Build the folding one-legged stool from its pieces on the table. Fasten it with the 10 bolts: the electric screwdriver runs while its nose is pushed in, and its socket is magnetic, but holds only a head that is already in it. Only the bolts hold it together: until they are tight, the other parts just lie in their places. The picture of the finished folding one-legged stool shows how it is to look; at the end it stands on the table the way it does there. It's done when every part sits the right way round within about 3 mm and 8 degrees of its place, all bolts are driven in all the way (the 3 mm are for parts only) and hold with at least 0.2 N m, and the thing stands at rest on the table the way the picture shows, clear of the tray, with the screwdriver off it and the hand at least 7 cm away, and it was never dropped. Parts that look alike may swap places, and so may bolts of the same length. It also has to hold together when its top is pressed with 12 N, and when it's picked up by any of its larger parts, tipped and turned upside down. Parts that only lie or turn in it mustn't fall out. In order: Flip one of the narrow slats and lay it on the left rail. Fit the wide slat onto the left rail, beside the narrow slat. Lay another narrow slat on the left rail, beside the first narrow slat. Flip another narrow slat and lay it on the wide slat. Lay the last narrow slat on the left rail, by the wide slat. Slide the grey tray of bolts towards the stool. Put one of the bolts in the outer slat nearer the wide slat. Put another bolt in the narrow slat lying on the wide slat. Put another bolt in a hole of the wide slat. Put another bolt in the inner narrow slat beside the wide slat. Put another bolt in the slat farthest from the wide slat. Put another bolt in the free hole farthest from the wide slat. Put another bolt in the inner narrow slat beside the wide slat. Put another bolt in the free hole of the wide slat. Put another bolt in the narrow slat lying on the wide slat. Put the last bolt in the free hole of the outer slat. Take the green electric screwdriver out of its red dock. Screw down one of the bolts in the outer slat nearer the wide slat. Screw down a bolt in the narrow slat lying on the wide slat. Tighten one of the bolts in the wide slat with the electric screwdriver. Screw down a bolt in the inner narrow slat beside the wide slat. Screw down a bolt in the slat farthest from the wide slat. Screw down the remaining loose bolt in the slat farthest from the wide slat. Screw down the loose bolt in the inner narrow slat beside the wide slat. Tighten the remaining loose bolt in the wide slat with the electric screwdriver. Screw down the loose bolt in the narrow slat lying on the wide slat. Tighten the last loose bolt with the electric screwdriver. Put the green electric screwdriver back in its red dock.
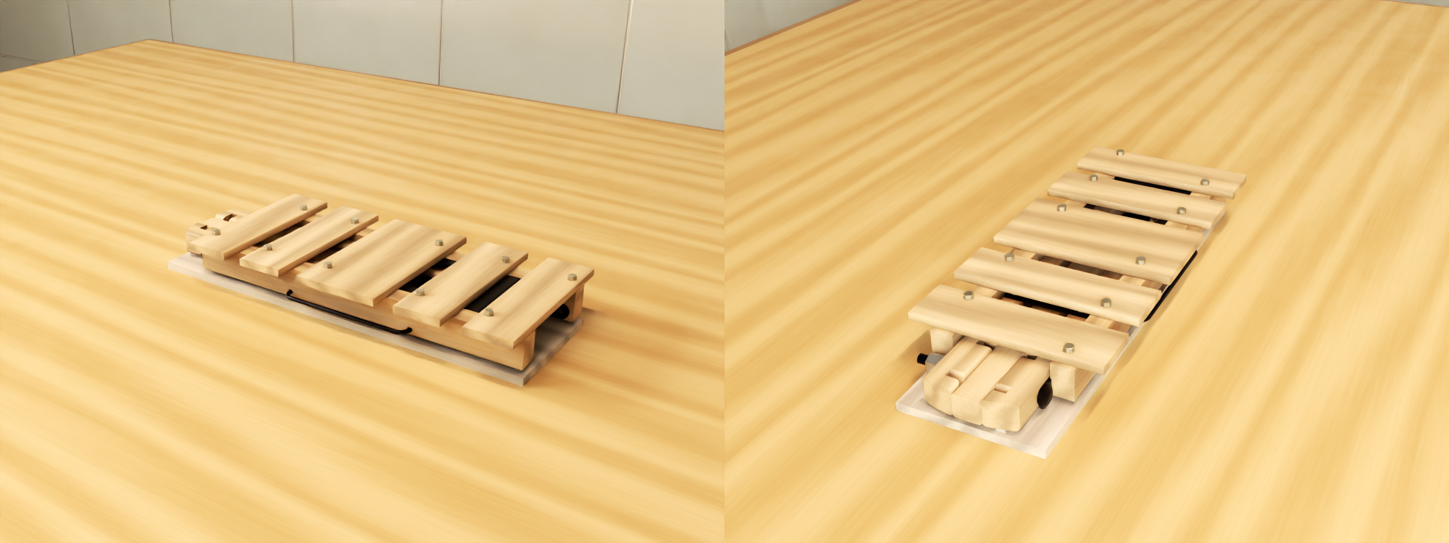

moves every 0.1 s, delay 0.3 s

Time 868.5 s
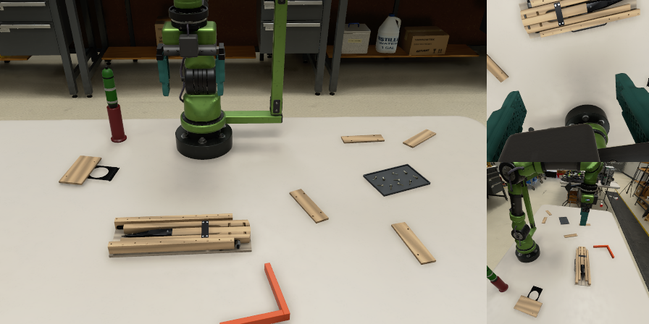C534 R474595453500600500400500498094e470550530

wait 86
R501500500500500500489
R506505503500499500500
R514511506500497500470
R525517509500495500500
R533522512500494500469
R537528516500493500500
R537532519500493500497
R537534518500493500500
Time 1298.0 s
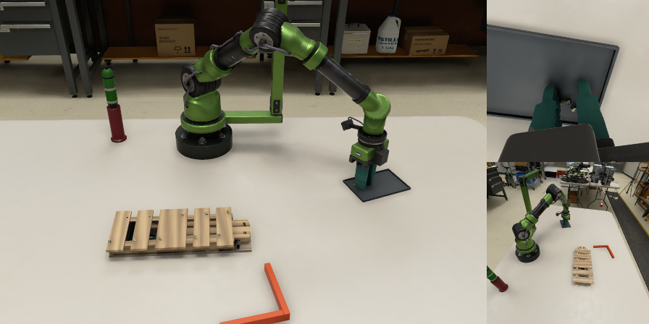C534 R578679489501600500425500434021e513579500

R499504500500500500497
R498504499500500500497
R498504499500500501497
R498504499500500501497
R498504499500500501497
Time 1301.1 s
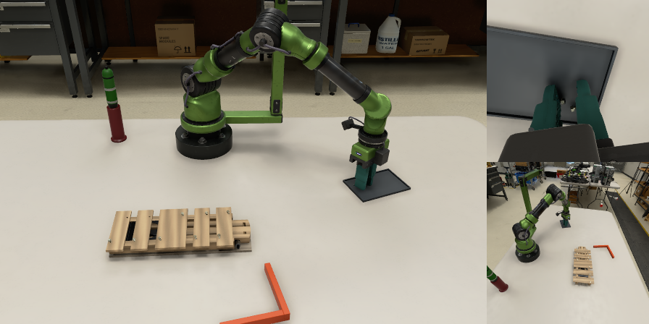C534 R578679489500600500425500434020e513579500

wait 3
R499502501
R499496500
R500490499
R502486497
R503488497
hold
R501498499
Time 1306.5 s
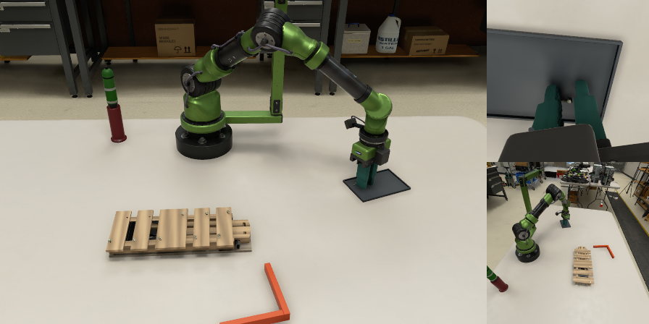C534 R579679490501600500421501439017e514579501

R498504499500500500497
hold
hold
R498504499500500501497
hold
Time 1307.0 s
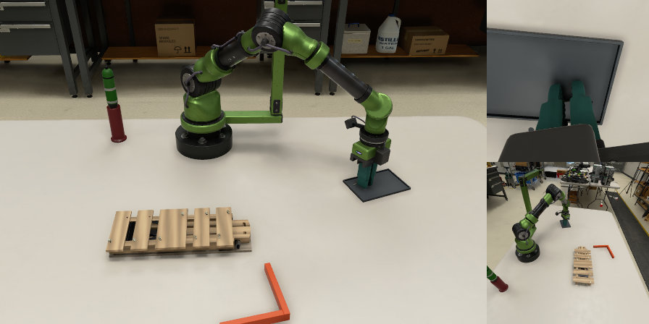C534 R579679491501600500421501439010e514579501

R499505500500500501497
hold
hold
hold
hold
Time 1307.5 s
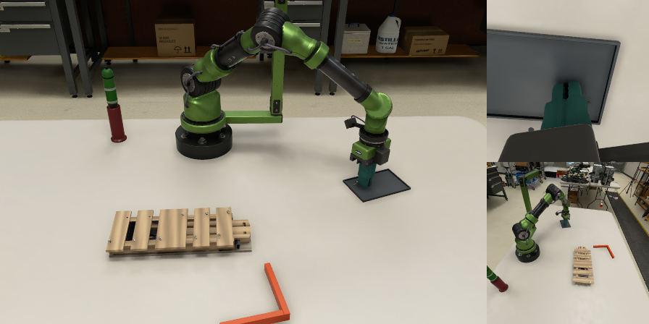C534 R579678490500600500421500439003e514579501

R499505501500500500506
hold
hold
hold
hold
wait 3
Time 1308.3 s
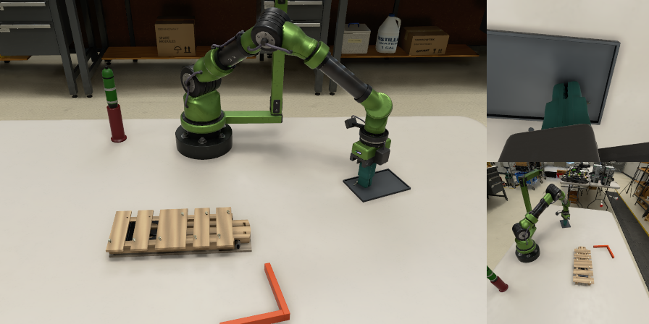C534 R579678490500600500420500439003e514579501

hold
hold
R499505501500500500518
hold
hold
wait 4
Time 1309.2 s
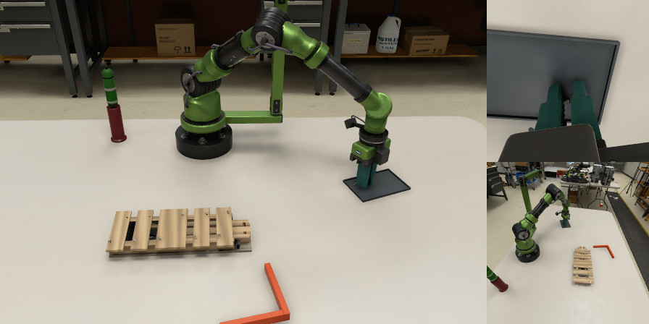C534 R579679490500600500420500439019e514579501

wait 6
R500498501500501500500e499501498
R501491502500503500503
R501489501500511500503
R501492501500519500497
R500497501500525500500
R500498501500529500500
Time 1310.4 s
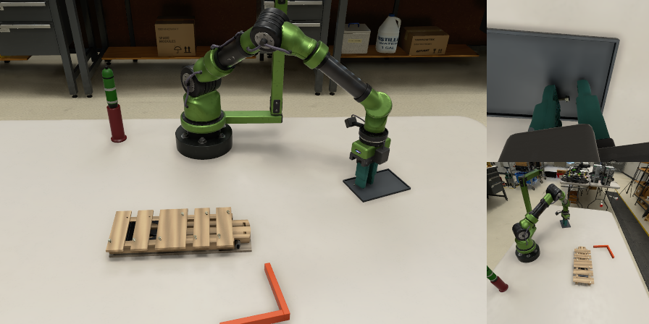C534 R579677490500600500419500441021e513578501

R500499501500530500500
R501499502500530500497
R500499502500530500500
R500498502500530500500
R500498503500531500500
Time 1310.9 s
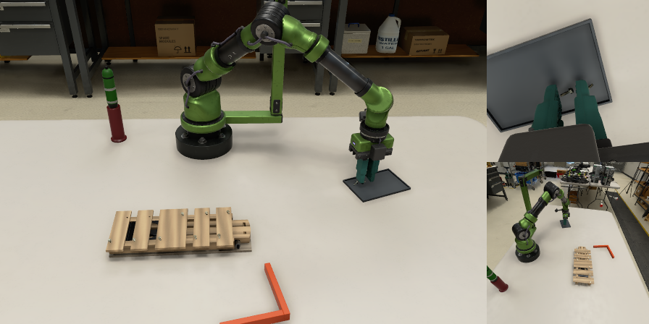C534 R579675491500600500402500482018e514576504

R500499503500531500500
R500499502500530500500
R500499501500530500497e501498504
R500498501500527500500
R500499502500523500507
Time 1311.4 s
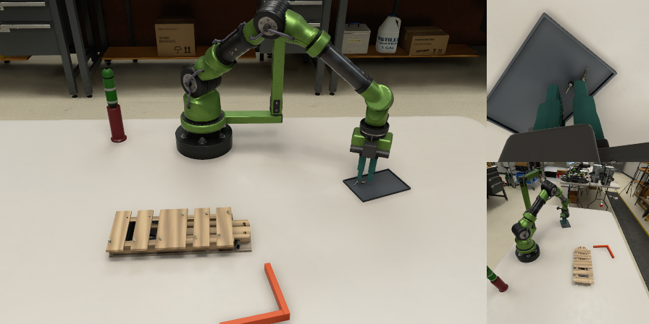C534 R579674492500600500407500538015e516574509

R501499502500518500500
R500499501500513500500
R500499501500508500500
hold
hold
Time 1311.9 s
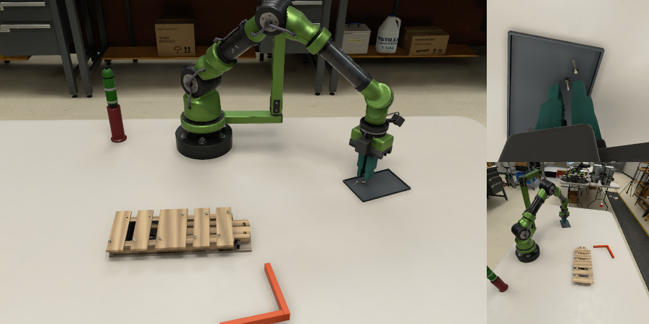C534 R579674493500600500434500575012e517573511

hold
hold
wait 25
R500500500500498500500
R500500500500493500500
R500501500500486500500
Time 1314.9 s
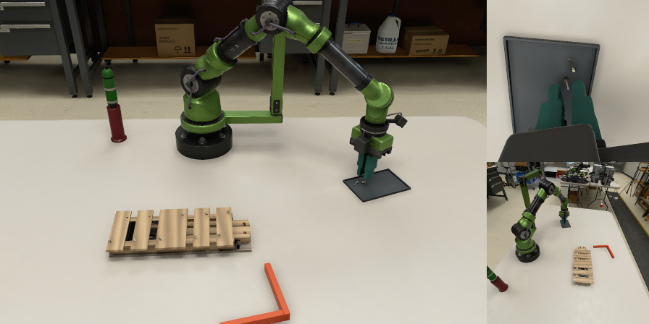C534 R579674493500600500439500579012e517573512

R499501500500478500500
R499501501500473500500
R499500500500469500500
R499500501500467500500
R499499501500467500500
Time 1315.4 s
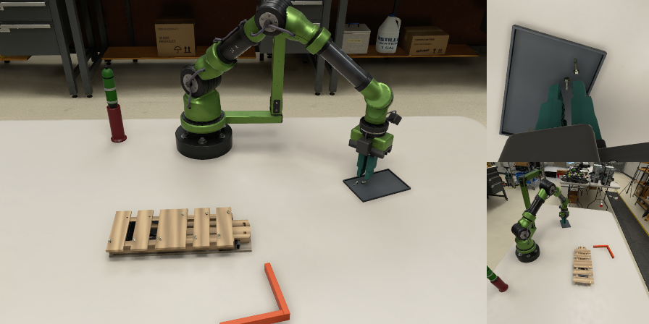C534 R579674493500600500422500562012e516573511

R499499501500467500500
R499500501500467500500
R499500501500467500500
R499500501500467500500e496503490
R499500500500467500500
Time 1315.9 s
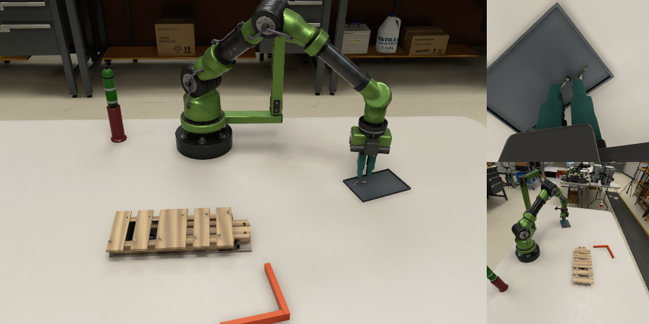C534 R578674494500600500400500507012e514574508

R499501500500467500500
R499501501500467501500
R499500501500467501500
R499499500500467500500
R499500500500466500500
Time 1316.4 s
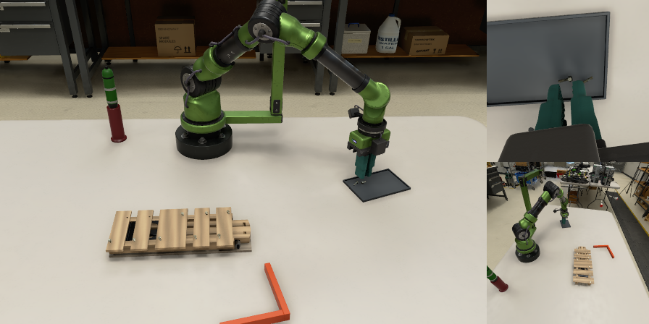C534 R578674494501600500415500448012e512575503

R500500501500466500500
R500500501500467500500
R499500501500467500500
R499500501500467500500
R499500501500467500500
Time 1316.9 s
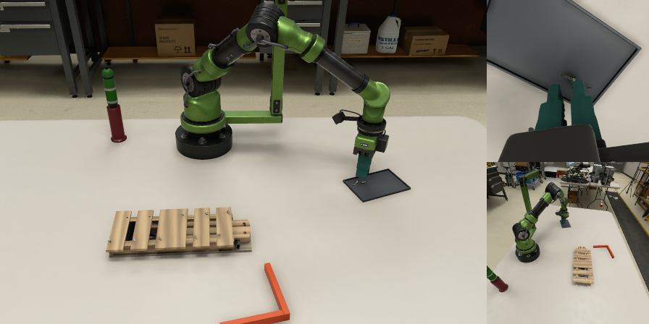C534 R578674495500600500461500408012e511576501

R499500500500467500500e496505491
R499500500500467500500
R499500501500467500500
R499500501500468500500
R500500501500472500500
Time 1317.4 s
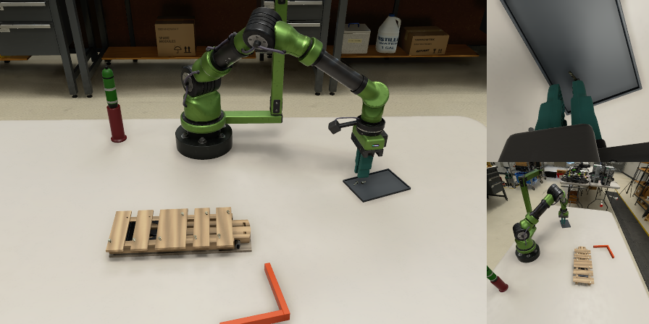C534 R577674495500600500520500402012e509578497

R500501500500476500500
R500501500500481500500
R499500500500487500500
R499500500500494500500
R500500500
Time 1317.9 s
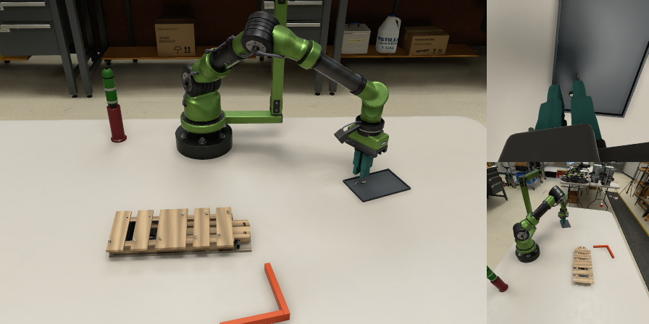C534 R577674495500600500566500425012e508579495

hold
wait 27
R498504499502499502500
R497510497504499504500
R497511496505499505500
R498509498505499505500
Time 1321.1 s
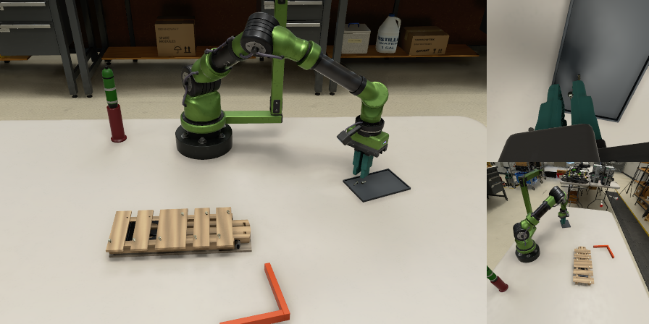C534 R577674495500600500572500431012e508580494

R499506500504500505500
R500506501504500505500
R499507501504500504500
R499507501502500502497
hold
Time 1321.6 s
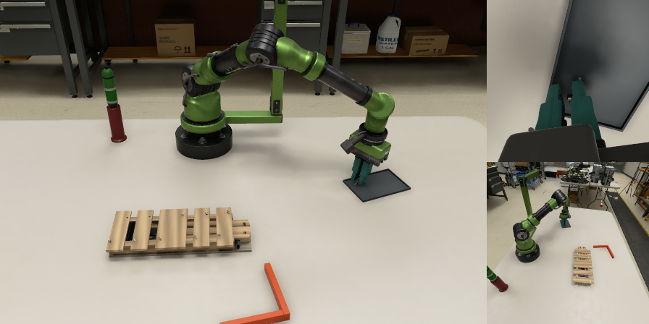C534 R576678494492599508572511432012e511585492

hold
R498506502501500501497
hold
hold
R498506502500500500500
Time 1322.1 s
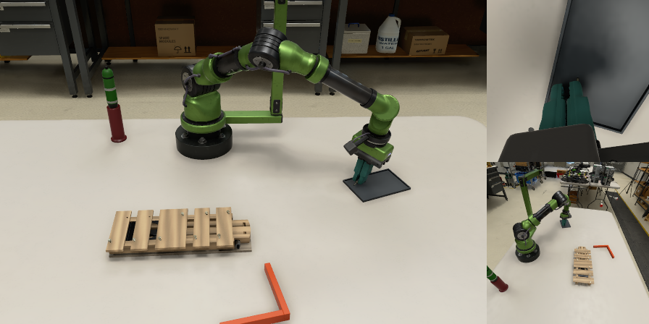C534 R576678494489599510572515432006e512587492

hold
hold
hold
hold
R498506501501500501512
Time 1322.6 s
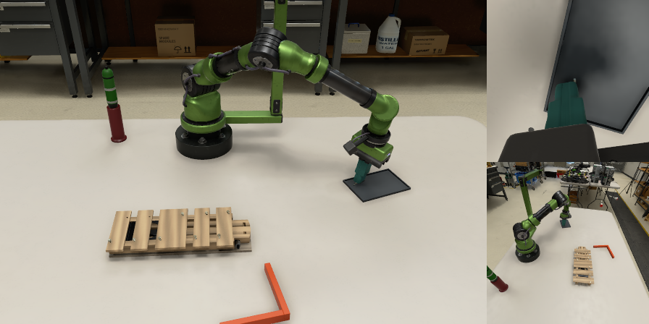C534 R576678494490599510572515432000e512587492

hold
hold
hold
hold
hold
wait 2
